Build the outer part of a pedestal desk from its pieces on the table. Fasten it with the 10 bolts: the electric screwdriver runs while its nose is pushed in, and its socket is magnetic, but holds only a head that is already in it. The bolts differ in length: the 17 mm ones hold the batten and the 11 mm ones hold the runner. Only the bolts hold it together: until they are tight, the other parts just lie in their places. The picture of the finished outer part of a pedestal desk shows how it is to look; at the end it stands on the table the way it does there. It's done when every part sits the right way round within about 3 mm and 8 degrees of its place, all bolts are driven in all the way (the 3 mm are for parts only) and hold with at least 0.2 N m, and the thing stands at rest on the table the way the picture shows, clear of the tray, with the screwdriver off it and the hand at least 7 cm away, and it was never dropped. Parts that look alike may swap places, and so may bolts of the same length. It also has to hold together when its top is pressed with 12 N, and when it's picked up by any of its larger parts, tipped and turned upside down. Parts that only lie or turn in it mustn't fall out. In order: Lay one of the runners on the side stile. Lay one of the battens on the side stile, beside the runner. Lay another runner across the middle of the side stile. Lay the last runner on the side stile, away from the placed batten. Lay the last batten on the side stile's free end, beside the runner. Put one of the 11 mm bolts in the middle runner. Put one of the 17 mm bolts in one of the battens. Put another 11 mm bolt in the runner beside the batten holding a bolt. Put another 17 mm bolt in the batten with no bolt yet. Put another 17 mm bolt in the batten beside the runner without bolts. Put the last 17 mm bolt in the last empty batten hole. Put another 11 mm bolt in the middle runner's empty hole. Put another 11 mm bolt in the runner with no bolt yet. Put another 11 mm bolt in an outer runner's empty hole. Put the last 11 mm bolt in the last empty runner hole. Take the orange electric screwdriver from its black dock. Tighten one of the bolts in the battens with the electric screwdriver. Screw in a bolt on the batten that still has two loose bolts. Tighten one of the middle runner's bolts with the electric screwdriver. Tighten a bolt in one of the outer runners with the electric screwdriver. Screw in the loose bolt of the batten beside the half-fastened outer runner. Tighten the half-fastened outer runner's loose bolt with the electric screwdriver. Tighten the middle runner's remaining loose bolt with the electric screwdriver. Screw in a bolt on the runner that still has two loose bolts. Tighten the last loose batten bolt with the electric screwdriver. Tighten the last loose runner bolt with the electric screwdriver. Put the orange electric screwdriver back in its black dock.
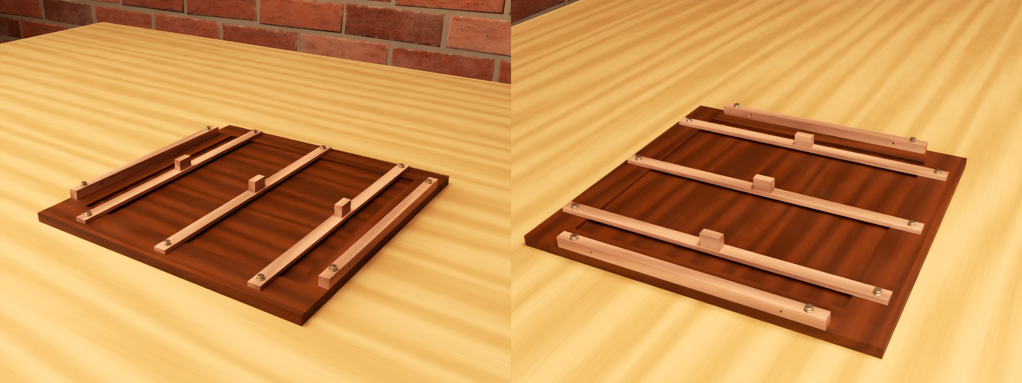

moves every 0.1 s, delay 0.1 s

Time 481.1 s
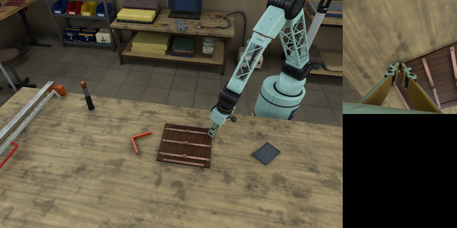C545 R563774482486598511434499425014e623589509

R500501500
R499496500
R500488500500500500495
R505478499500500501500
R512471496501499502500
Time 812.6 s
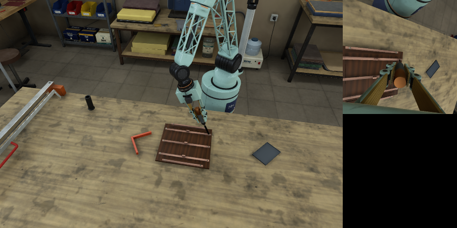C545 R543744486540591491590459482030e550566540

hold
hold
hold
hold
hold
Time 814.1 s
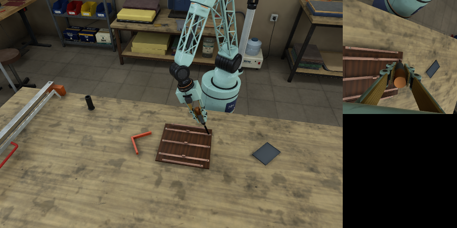C545 R543744486540591491590459482030e550566540

hold
hold
hold
hold
hold
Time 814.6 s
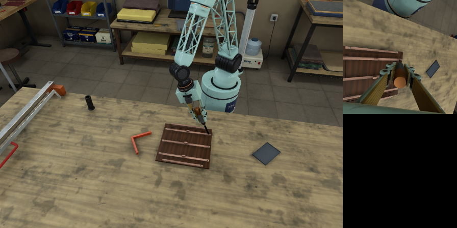C545 R543744486540591491590459482030e550566540

hold
hold
hold
hold
hold
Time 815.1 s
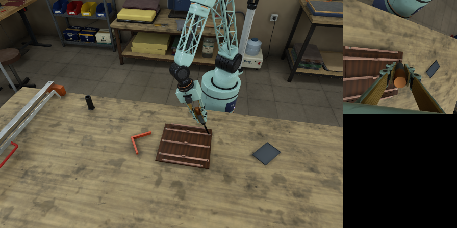C545 R543744486540591491590459482030e550566540

hold
hold
hold
hold
hold
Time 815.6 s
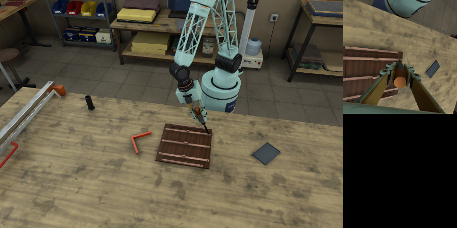C545 R543744486540591491590459482030e550566540

hold
hold
hold
hold
hold
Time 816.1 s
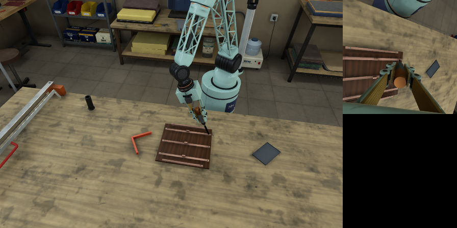C545 R543744486540591491590459482030e550566540

hold
hold
hold
hold
hold
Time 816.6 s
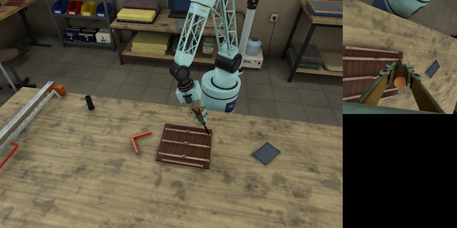C545 R543744486540591491590459482030e550566540

hold
hold
hold
hold
hold
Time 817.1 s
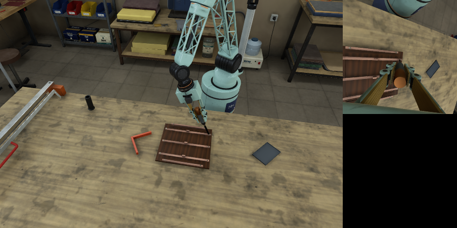C545 R543744486540591491590459482030e550566540

hold
hold
hold
hold
hold
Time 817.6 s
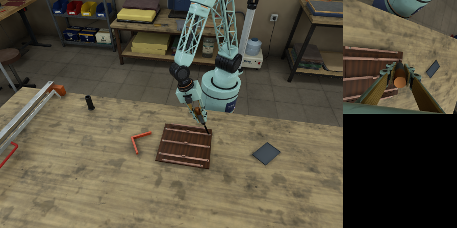C545 R543744486540591491590459482030e550566540

hold
hold
hold
hold
hold
